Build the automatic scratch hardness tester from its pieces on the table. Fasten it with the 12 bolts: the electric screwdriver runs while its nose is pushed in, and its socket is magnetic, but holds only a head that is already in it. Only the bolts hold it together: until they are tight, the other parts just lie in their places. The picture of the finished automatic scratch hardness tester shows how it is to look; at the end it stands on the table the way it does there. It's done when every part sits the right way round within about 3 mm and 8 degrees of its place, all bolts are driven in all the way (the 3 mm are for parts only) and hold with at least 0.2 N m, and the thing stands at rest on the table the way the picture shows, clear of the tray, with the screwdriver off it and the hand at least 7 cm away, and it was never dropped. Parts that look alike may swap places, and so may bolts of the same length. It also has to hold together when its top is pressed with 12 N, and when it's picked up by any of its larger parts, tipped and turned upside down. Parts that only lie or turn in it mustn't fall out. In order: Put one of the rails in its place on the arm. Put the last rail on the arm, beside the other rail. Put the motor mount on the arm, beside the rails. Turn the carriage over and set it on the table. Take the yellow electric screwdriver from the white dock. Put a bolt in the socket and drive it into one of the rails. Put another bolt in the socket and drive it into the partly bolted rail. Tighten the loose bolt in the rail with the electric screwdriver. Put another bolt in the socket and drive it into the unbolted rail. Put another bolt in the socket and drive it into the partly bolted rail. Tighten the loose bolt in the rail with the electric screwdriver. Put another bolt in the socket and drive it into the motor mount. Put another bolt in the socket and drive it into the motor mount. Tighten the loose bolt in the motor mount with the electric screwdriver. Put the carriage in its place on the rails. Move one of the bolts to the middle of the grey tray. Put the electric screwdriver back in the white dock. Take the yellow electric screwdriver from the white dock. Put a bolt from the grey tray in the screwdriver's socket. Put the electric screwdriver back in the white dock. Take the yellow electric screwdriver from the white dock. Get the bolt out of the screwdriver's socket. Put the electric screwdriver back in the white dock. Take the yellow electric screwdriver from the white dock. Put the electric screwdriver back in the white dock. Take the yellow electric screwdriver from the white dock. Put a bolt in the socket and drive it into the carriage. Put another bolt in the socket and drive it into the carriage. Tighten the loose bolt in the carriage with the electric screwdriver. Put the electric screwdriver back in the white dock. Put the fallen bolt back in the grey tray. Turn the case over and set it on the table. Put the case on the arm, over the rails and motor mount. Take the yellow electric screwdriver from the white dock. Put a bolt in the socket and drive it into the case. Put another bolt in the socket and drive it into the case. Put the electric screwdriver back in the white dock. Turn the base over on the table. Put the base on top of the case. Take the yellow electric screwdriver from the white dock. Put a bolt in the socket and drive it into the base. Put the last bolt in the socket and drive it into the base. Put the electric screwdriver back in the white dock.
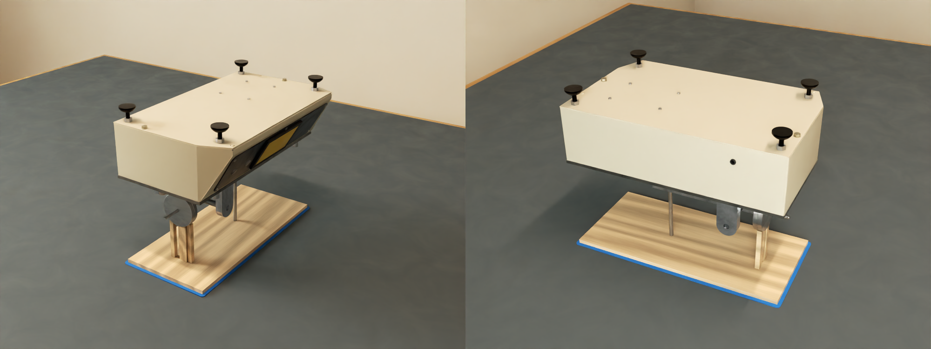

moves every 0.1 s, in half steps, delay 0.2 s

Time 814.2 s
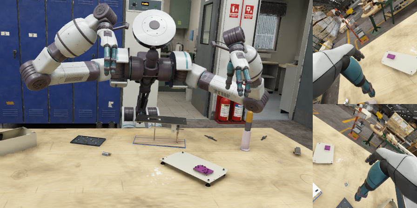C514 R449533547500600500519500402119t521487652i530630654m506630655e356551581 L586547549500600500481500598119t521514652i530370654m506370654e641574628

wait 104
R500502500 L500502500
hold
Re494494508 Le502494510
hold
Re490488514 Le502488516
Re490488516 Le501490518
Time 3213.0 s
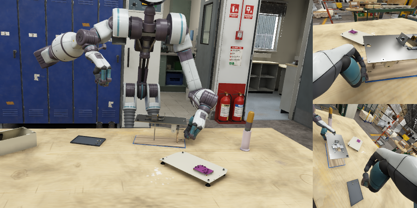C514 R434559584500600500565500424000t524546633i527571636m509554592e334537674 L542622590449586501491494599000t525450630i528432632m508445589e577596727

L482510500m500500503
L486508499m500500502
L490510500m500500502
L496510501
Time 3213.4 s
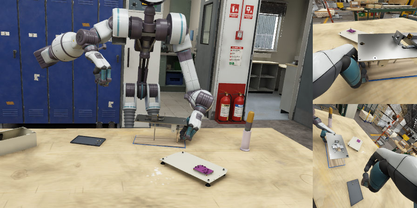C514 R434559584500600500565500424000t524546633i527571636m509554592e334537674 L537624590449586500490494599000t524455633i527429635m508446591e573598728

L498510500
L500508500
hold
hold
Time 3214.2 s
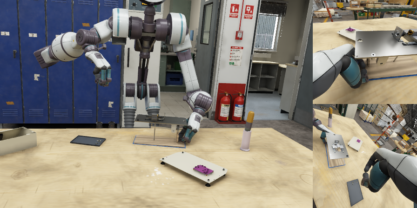C514 R434559584500600500565500424000t524546633i527571636m509554592e334537674 L536626590449586500490494599000t524455633i527428635m508446593e572598729

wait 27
L500502500
L500504500
L500504500
L500506500
hold
L500504500t500498500i500502500
Lt500495500i500504500
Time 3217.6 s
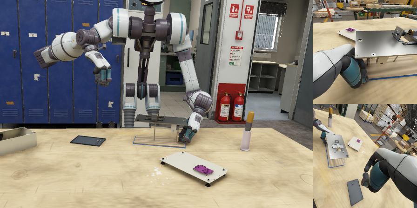C514 R434559584500600500565500424000t524546633i527571636m509554592e334537674 L536627590449586500490494599000t524455633i527429635m508446593e572598729

hold
Lt500496500i501505500
Lt500496500
Lt500500499i500501499
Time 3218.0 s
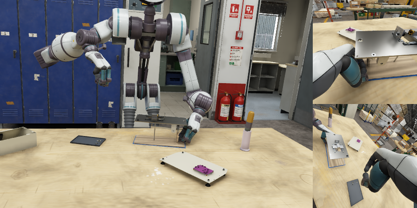C514 R434560584500600500565500424000t524546633i527571636m509554592e334537674 L536627590449586500490494599000t524452633i527431635m508446593e572598729

Lt500497498i500503498m500500497
Lt500496498i500504498m500501496
hold
Lm500500496
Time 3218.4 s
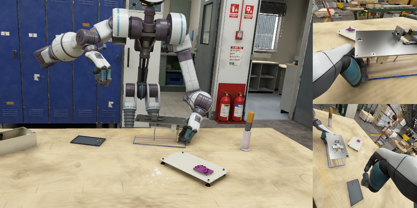C514 R434559584500600500565500424000t524546633i527571636m509554592e334537674 L536627590449586500490494599000t525450632i528433634m508446591e572598729

Lm500500496
Lm500500496e518494501
Lm500500496
L500502500m500500496
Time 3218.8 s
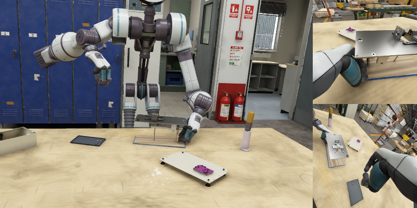C514 R434559584500600500565500424000t524546633i527571636m509554592e334537674 L536627590449586500490494599000t524450633i528434635m509446586e572598729

Lm500500496
Lm500500497
Lm500499497
hold
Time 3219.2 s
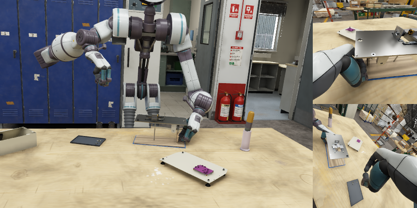C514 R434559584500600500565500424000t524546633i527571636m509554592e334537674 L536627590449586500490494599000t524450633i528434635m509446581e575597729

Lm500498498
hold
hold
hold
hold
hold
hold
hold
hold
hold
hold
hold
hold
hold
hold
hold
hold
hold
hold
hold
hold
hold
hold
hold
hold
hold
hold
Lt501496498
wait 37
Lt502496498
hold
L500500500
L504496499t501496498i500502499
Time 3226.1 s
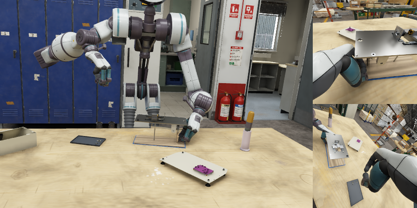C514 R434559584500600500565500424000t524546633i527571636m509554592e334537674 L536627590449586500490494599000t524450633i528434635m509444578e575597729

L508494500
L516494499
L521496498t500497499m500501502
L527496499m500501503
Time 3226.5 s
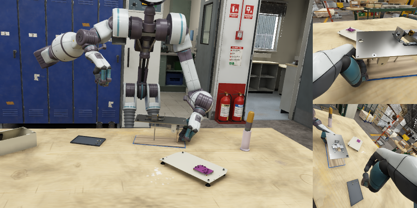C514 R434559584500600500565500424000t524546633i527571636m509554592e334537674 L537626590449586500490494599000t525450633i528434635m509444578e575597729

L531498500m500501503
L535498499m500500502
L537496497m500500502
L543494498
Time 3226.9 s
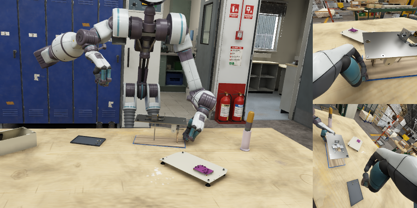C514 R434559584500600500565500424000t524546633i527571636m509554592e334537674 L542625590449586500490494599000t525450633i528434635m509445581e578596729

L549494497
L551494498
L547496497
L537498499
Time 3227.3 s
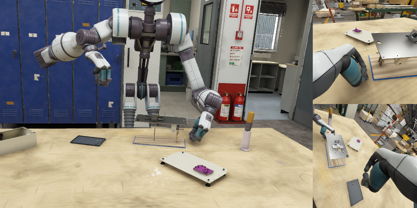C514 R434559584500600500565500424000t524546633i527571636m509554592e334537674 L551624590449586500490494599000t525450633i528434635m509445582e583594728

L525498499
L512498500
hold
L500500500
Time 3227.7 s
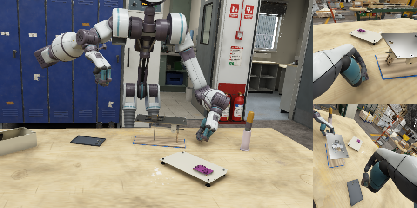C514 R435559584500600500565500424000t524546633i527571636m509554592e334537674 L559623589449586500490494599000t525450633i528434635m509445583e587592728

hold
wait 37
Lt499497498
hold
hold
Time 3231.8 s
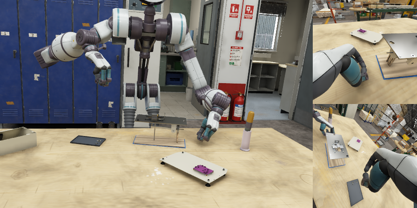C514 R434559584500600500565500424000t524546633i527571636m509554592e334537674 L560623589449586500490494599000t525450633i528434635m509445583e587592728

hold
hold
hold
Lt501498498
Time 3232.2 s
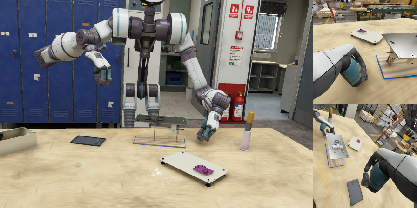C514 R434559584500600500565500424000t524546633i527571636m509554592e334537674 L560623589449586500490494599000t524449633i528434635m509445583e587592728

hold
hold
Li500501500
Lt501497499
hold
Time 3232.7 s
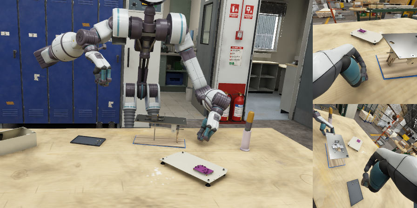C514 R434559584500600500565500424000t524546633i527571636m509554592e334537674 L560623589449586500490494599000t524450632i528434635m509445583e587592728

hold
hold
hold
hold
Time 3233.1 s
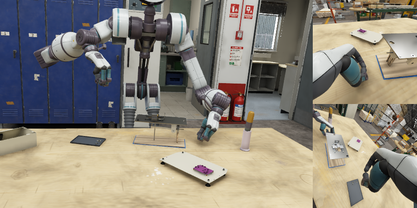C514 R434559584500600500565500424000t524546633i527571636m509554592e334537674 L560623589449586500490494599000t524450633i528434635m509445583e587592728

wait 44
R498500500 L496490499
R494500499 L492476498
R490498498 L486456497
R486498497 L480438496500500498500
R482498497 L476424497
R478498496 L476418497
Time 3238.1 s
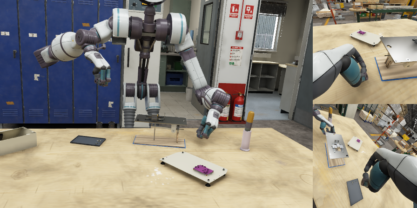C514 R433559583500600500565500424000t524546633i527571636m509554592e334537675 L558618589449586500490494599000t524450633i528434635m509445583e588591727

R474498497 L472418497500502498500
R470498496 L466420495
R467498494 L452434495500502498500
R463498493 L436450494500502498500i500502499e476506465
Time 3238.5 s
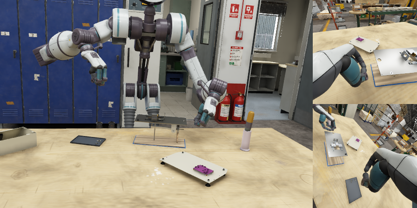C514 R429559583500600500565500424000t524546633i527571636m509554592e331534677 L553602588450587500490494599000t524450633i528434635m509445583e589590723

R460500494 L424466493501502496500
R461498492 L418472492499502496500
R461496492 L414474491499502496500
R461496492 L414478491501502496500
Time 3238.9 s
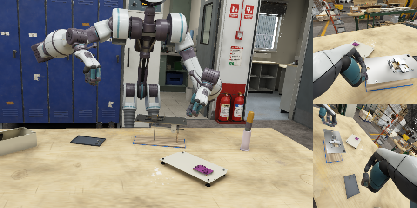C514 R421559581500600500565500424000t524546633i527571636m509554592e327529680 L541590587452588500491494599000t524450633i528434635m509445583e586590715

R461494492 L412484491501502496500
R458496494 L412490489499504494500
R459498492 L410496491
R459498492 L411498489499502496500
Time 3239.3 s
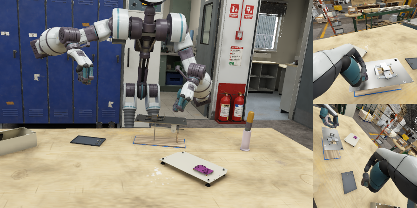C514 R413558580500600500565500424000t524546633i527571636m509554592e324524684 L523586585455589501492495600000t524450633i528434635m509445583e577591707

R461498492 L409502488499502496500
R461498492 L407502488499502494500e475490461
R461498492 L408506490e486484459
R461496492 L412510489499502496500e499478455
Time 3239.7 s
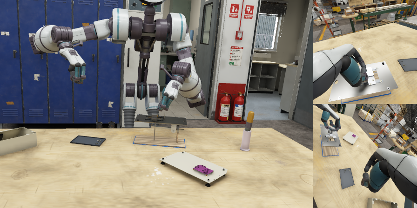C514 R404557578500600500565500424000t524546633i527571636m509554592e321518688 L504585583458591501494496600000t524450633i528434635m509445583e567592700

R461498492 L412518491499502496500e490482459
R463496493 L412522491499502496500e495478454
R461498492 L410524493499502496500e495474452
R461500492 L416524490499502496500e493472450
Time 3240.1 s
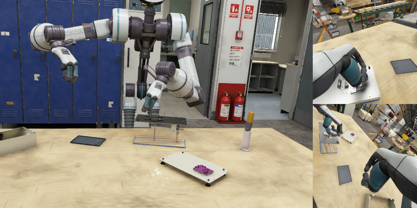C514 R396557577500600500565500424000t524546633i527571636m509554592e318513691 L485588581462593501495496600000t524450633i528434635m509445583e565588690

R461496492 L416524490498502498500e471482460
R460498494 L418528492498502498500
R462496495 L418532494499502496500
R462498495 L420538495499502496500
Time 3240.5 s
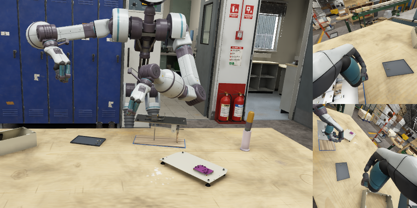C514 R388556575500600500565500424000t524546633i527571636m509554592e317509693 L466593579465594502496497600000t524450633i528434635m509445583e562583680

R463498493 L422544493499502496500
R461498492 L426546492e445500487
R465496493 L429546490499500496500
R467496494 L427548490499502496500
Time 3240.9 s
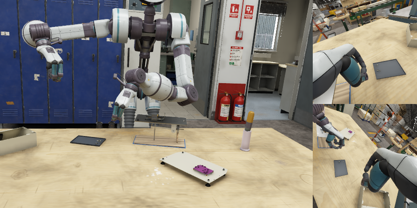C514 R380555574500600500565500424000t524546633i527571636m509554592e316508695 L449601578468595502498497600000t524450633i528434635m509445583e548584677

R471496494 L420548493498502498500e457480471
R474498497 L420548493498500498500e478458445
R478498496 L427544490497500495500e484448436
R484502497 L434540491499502496500e477450442
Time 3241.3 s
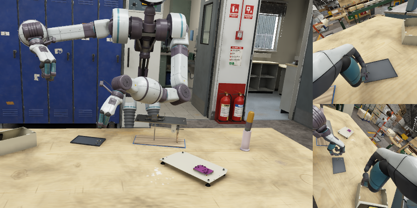C514 R373555572500600500565500424000t524546633i527571636m509554592e316509696 L433612576471596503499497600000t524450633i528434635m509445583e537582673

R488500498 L448530494e480456453
R490498498 L464520497e489464463
L484512499
hold
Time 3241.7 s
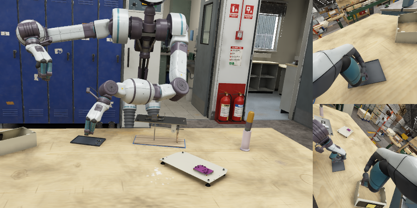C514 R369555572500600500565500424000t524546633i527571636m509554592e316510696 L419620574474597502499498600000t524450633i528434635m509445583e532571661

hold
R500500500
hold
hold
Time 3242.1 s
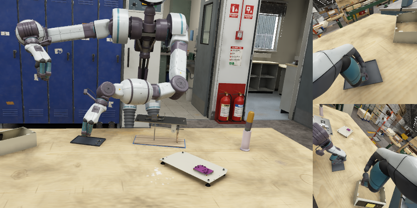C514 R368554572500600500565500424000t524546633i527571636m509554592e316510696 L417621574474596502499498600000t524450633i528434635m509445583e531569658

hold
L500500500t501497498
hold
hold
hold
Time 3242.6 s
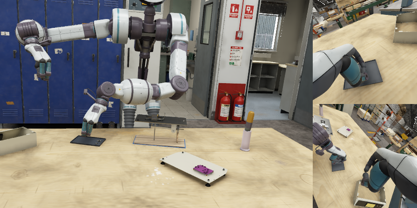C514 R368555571500600500565500424000t524546633i527571636m509554592e316510696 L417621574474596502499498600000t525450633i528434635m509445583e531569658

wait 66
L500502500e503490493
L500504500e507486487
L500508500e507484485
L500516502e507488487
L500516500e504488489
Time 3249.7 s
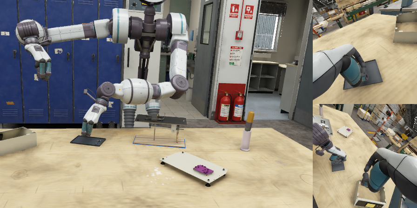C514 R368554571500600500565500424000t524546633i527571636m509554592e316510696 L417622574474596502499498600000t525450633i528434635m509445583e532568657

L500518500e504490491
L500514500e504486489
L502510502
Le504490491
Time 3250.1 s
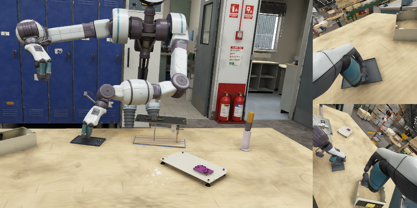C514 R368555571500600500565500424000t524546633i527571636m509554592e316510696 L416625574474596502499498600000t525450633i528434635m509445583e533565655

L500502500500500500500
hold
hold
hold
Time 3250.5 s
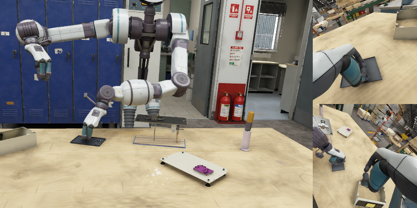C514 R368555571500600500565500424000t524546633i527571636m509554592e316510696 L417626574474596502499498600000t525450633i528434635m509445583e534563653

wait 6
Le504488491
L500504502e505480485
L500504500
L500508502e502490492
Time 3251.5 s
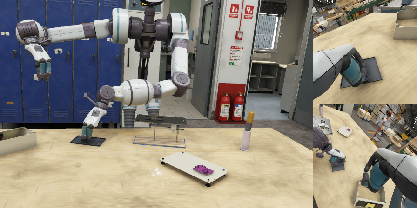C514 R368555572500600500565500424000t524546633i527571636m509554592e316510696 L417626574474596502499498600000t525450633i528434635m509445583e534562652

L500506502
L500504500
L500506500
L500500500t501497499
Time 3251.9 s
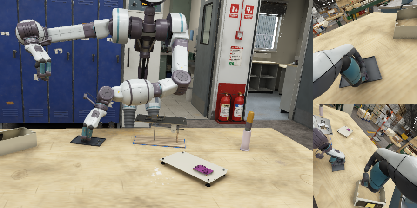C514 R368554571500600500565500424000t524546633i527571636m509554592e316510696 L416627574474596502499498600000t525450633i528434635m509445583e535560650

hold
Lt500498499i501503499
Lt500497499m500500499
Lm500500498
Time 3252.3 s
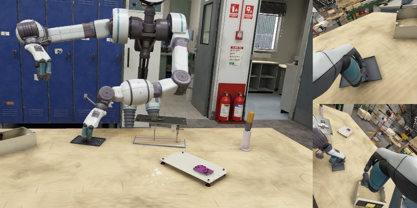C514 R368555572500600500565500424000t524546633i527571636m509554592e316510696 L417628574474596502499498600000t525449632i528434635m509445583e535560651

Lm500500497
Li500504498
Lm500499498
hold
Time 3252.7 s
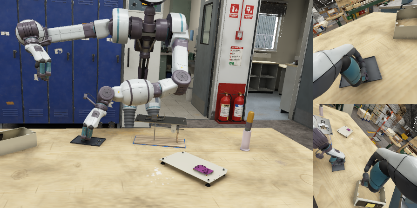C514 R368555572500600500565500424000t524546633i527571636m509554592e316510696 L417628574474596502499498600000t525449633i528434635m509445581e535560650

Lt500497499
hold
Lt500498499i500502499m500501501
Lt500503500i500497500m500501506
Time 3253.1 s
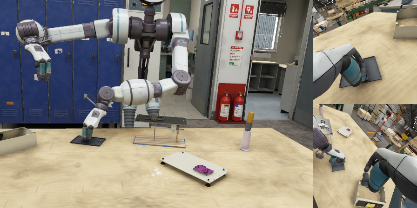C514 R368555571500600500565500424000t524546633i527571636m509554592e316510696 L417628574474596502499498600000t524448632i528435635m509444579e535560651

Lt500508501i499492500m500503510
Lt500509501i499491500m500500508
Lm500500504
Lt500505501m500500503
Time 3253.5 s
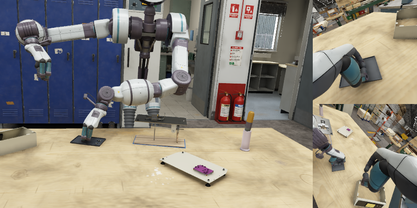C514 R368555571500600500565500424000t524546633i527571636m509554592e316510696 L417628574474596502499498600000t524452632i527430635m509446586e535560651

Lt500504501m500500503
hold
L500498500t499503501m500500503
L500494498m500500502
